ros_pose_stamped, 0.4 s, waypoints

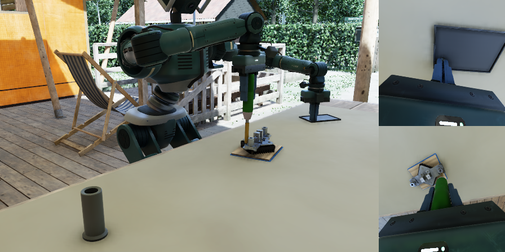R 451 -134 191, 1 -1 -100, 1 -100 1, 32. L 430 421 15, 0 0 -100, 65 76 0, 3. Base. Camera 1005 -1003 379, -65 71 -26, 74 67 -1
right_pose: {position: {x: 0.4505, y: -0.1341, z: 0.1915}, orientation: {x: 1.000, y: 0.003, z: 0.005, w: 0.006}}
right_gripper: {position: 0.0316}
left_pose: {position: {x: 0.4302, y: 0.4209, z: 0.0151}, orientation: {x: -0.348, y: -0.938, z: -0.001, w: 0.001}}
left_gripper: {position: 0.0028}
base: {forward: 0.0000, left: 0.0000, turn_left: 0.000}

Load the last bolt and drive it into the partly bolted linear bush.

right_pose: {position: {x: 0.4504, y: -0.1332, z: 0.1851}, orientation: {x: 1.000, y: 0.003, z: 0.004, w: 0.003}}
right_gripper: {position: 0.0000}
left_pose: {position: {x: 0.4304, y: 0.4207, z: 0.0142}, orientation: {x: -0.348, y: -0.938, z: 0.000, w: 0.002}}
left_gripper: {position: 0.0000}
